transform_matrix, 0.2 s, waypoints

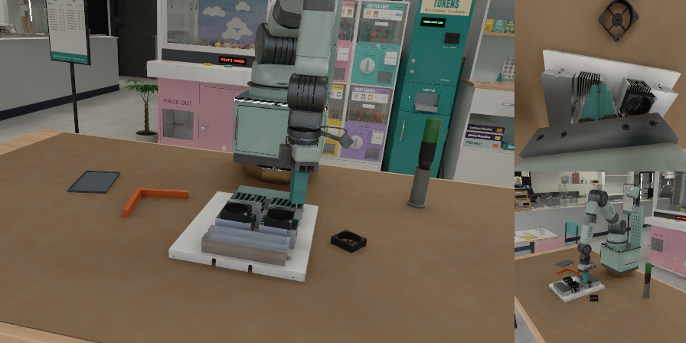R 376 94 87, 0 0 -100, 94 33 0, 5. Camera 1210 152 428, -93 -17 -33, -20 98 7
matrix: -0.330 0.944 -0.001 0.376 0.944 0.330 0.004 0.094 0.004 0.000 -1.000 0.087; gripper: 0.005

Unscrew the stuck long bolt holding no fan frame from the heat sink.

matrix: -0.355 0.935 -0.002 0.376 0.935 0.355 0.004 0.094 0.004 0.000 -1.000 0.087; gripper: 0.000
